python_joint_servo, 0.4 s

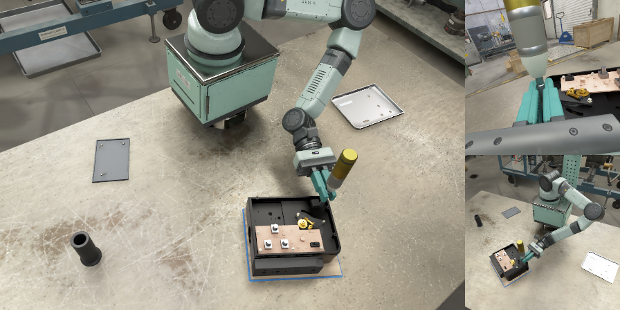R joints -69 92 -40 125 -117 55 47, 473 -6 115, 92 -39 -5, -39 -92 -3, 10. Camera 662 -489 829, -46 40 -80, 57 82 8
arm.servo_j([-1.196, 1.605, -0.706, 2.188, -2.051, 0.964, 0.824])
arm.gripper.move(0.010)

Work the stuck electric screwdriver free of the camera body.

arm.servo_j([-1.197, 1.603, -0.708, 2.190, -2.050, 0.966, 0.825])
arm.gripper.move(0.000)
